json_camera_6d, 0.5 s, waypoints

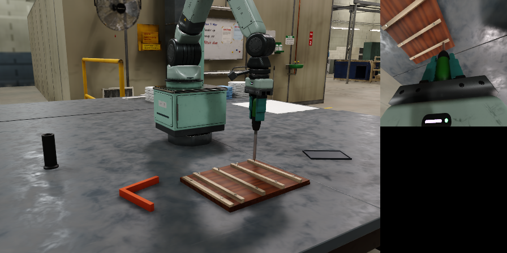R 217 -34 1011, 0 97 23, -30 -22 93, 29. Camera 371, 0 -97 -22
{"arm": {"position": [0.217, -0.034, 1.011], "rotation": [-0.953, 0.065, -0.297, -0.304, -0.217, 0.928], "gripper": 0.029}}

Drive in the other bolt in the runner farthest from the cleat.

{"arm": {"position": [0.217, -0.029, 1.012], "rotation": [-0.953, 0.066, -0.296, -0.303, -0.218, 0.928], "gripper": 0.000}}
